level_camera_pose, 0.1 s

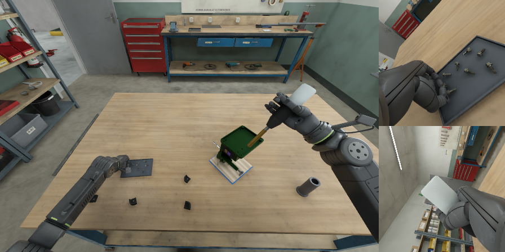R 236 214 329, -84 -53 9, -1 19 98, 0, tips 15 44 98, 17 46 104, 4 38 100, -10 44 103, -24 65 92. L -315 676 395, 0 100 0, 5 0 -100, 0, tips 15 -34 89, 16 -46 90, 5 -37 54, -9 -36 48, -18 -35 44. Base. Camera 676, 0 69 72, 100 0 0
R559554332416447509499519598000t500500500i500500500m500500500r500500500l500500500 L421669349500600500505500400000t500500500i500500500m500500500r500500500l500500500 B500500500

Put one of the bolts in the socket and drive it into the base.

R558549330426433501485519597000t508528476i499474485m500499499 L421667349t500499499i500502499
